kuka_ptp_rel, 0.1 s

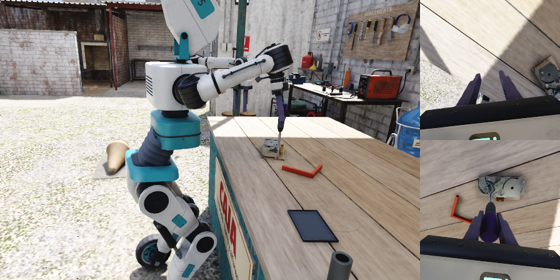R joints 115 20 -106 87 -79 88 -77, 525 -115 193, 19 -16 -97, 65 76 0, 36. L joints 108 47 -99 99 -79 90 79, 483 234 163, 5 0 -100, 47 -88 3, 50. Torso joints 273. Base. Camera -241 -1159 479, 34 89 -31, 94 -35 3

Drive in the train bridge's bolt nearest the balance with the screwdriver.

R: GRIP(25.8)
